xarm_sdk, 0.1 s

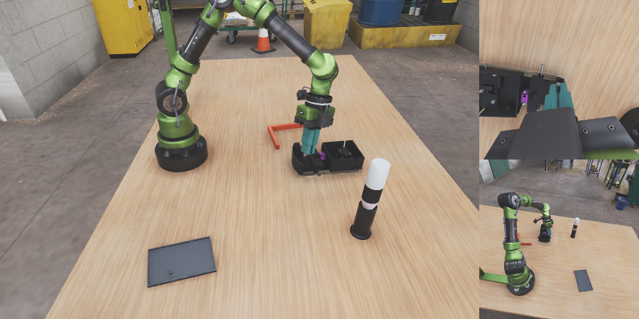R 395 -104 98, -13 -21 -97, -85 -48 22, 6. Camera 260 -793 579, -7 80 -60, 100 5 -5
arm.set_servo_cartesian([394.5, -104.2, 98.0, 167.4, -6.5, -59.0])
arm.set_gripper_position(55)

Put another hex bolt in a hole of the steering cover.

arm.set_servo_cartesian([410.2, -52.5, 92.2, 175.2, -10.0, -68.7])
arm.set_gripper_position(0)
